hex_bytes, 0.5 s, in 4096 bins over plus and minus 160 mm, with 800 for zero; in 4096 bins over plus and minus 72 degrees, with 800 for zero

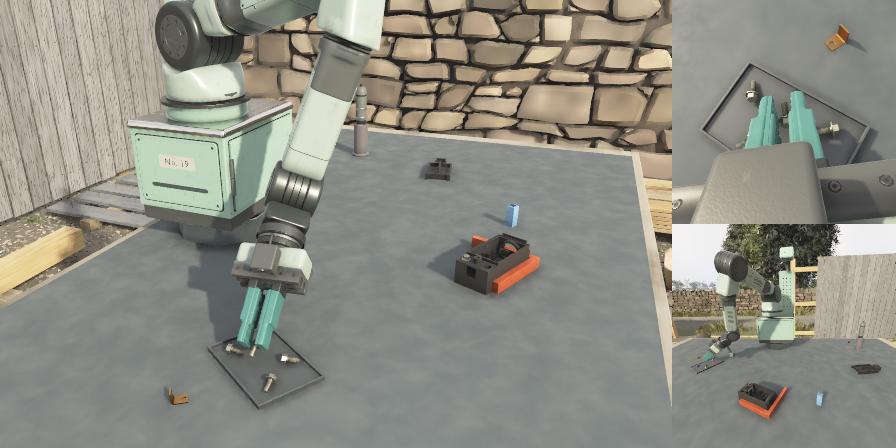R -110 432 630, -20 64 -74, -97 -1 26, 14. Camera 476, 0 40 92, 100 1 0

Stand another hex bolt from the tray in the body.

77D4DC4C57E963D79AE88
